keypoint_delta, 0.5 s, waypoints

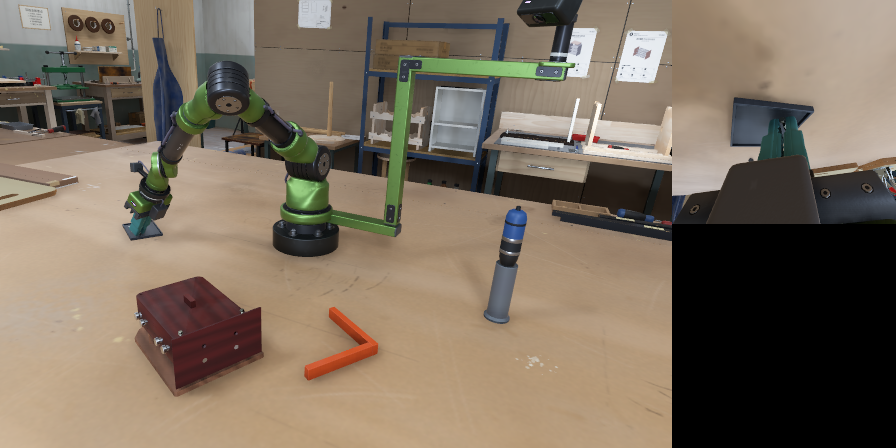R -486 429 1061, -48 84 26, -47 1 -88, 7. Camera 450, 2 35 94, 100 -5 0

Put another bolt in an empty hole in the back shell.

R502482499497501490505501501
